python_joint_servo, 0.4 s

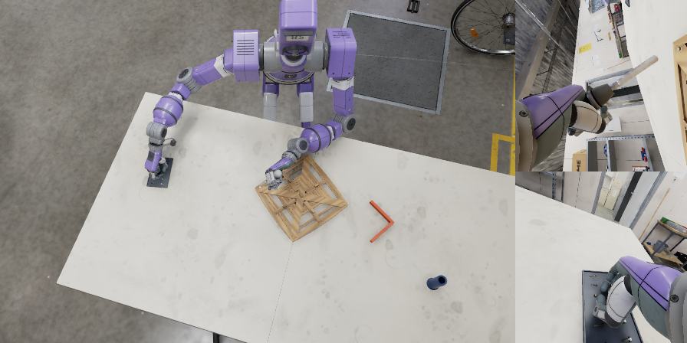R joints 18 55 27 85 57 -57 17, 444 -586 10, 11 18 -98, 84 -54 0, 1, tips 18 35 107, 18 59 108, 6 43 74, -10 40 66. L joints 55 12 -48 108 -26 -29 -19, 589 -74 158, 98 4 -18, -10 93 -36, 0, tips 35 -63 103, 20 -36 69, 5 -35 68, -9 -33 63. Torso joints 354. Base. Camera 1170 -88 1689, -40 -4 -92, -1 100 -3
right.servo_j([0.307, 0.957, 0.475, 1.480, 0.993, -0.992, 0.291])
right.gripper.move(0.001)
right.move_thumb(0.018, 0.035, 0.107)
right.move_index(0.018, 0.059, 0.108)
right.move_middle(0.006, 0.043, 0.074)
right.move_ring(-0.010, 0.040, 0.066)
left.servo_j([0.958, 0.218, -0.833, 1.881, -0.453, -0.498, -0.326])
left.gripper.move(0.000)
left.move_thumb(0.035, -0.063, 0.103)
left.move_index(0.020, -0.036, 0.069)
left.move_middle(0.005, -0.035, 0.068)
left.move_ring(-0.009, -0.033, 0.063)
torso.move(0.354)
base.move(0.000, 0.000, 0.000)

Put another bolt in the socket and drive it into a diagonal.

right.servo_j([0.318, 0.941, 0.453, 1.476, 0.962, -0.977, 0.316])
right.move_middle(0.006, 0.044, 0.074)
left.servo_j([0.961, 0.219, -0.835, 1.884, -0.446, -0.504, -0.326])
left.move_thumb(0.034, -0.064, 0.102)
left.move_index(0.022, -0.047, 0.057)
left.move_middle(0.005, -0.044, 0.060)
left.move_ring(-0.010, -0.040, 0.053)
